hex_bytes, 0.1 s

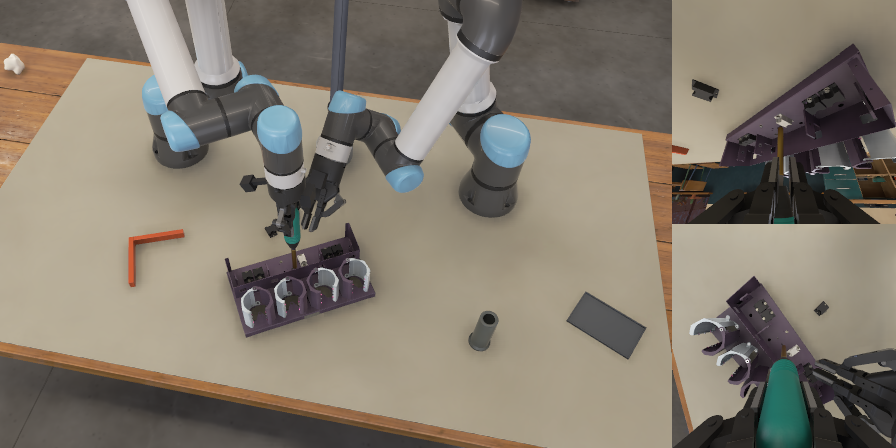R -90 1042 764, 2 100 0, 27 -1 96, 36. L -52 1134 834, -30 70 -64, 91 0 -42, 10. Camera 2011, 0 81 59, 100 0 0

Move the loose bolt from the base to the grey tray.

800813800800800800B11800800800800800800E1C
